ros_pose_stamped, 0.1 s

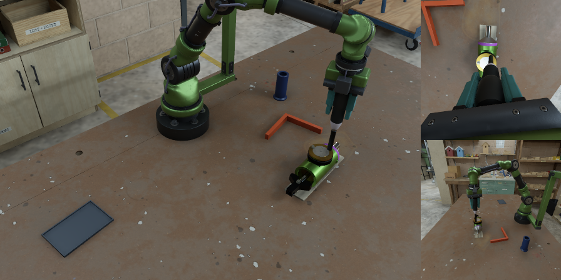R 432 173 220, 1 0 -100, 92 39 1, 37. Camera 884 -635 871, -58 49 -65, 65 76 0
pose: {position: {x: 0.4316, y: 0.1733, z: 0.2199}, orientation: {x: 0.552, y: 0.834, z: 0.002, w: 0.002}}
gripper: {position: 0.0374}

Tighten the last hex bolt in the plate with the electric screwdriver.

pose: {position: {x: 0.4310, y: 0.1726, z: 0.2151}, orientation: {x: 0.553, y: 0.833, z: -0.001, w: 0.001}}
gripper: {position: 0.0274}
